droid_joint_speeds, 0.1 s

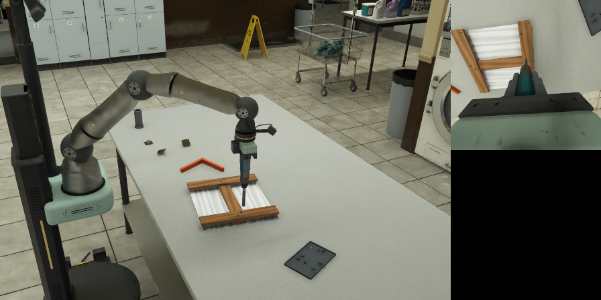R joints 36 41 -7 62 5 78 -32, 534 -403 195, 0 0 -100, -17 -99 0, 27. Torso joints 405. Base. Camera -35 -1540 919, 36 82 -45, 92 -40 0

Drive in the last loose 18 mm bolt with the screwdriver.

[-0.01, -0.03, 0.00, 0.07, 0.00, -0.04, 0.00, 0.99, 0.000, 0.000, 0.000, 0.00]
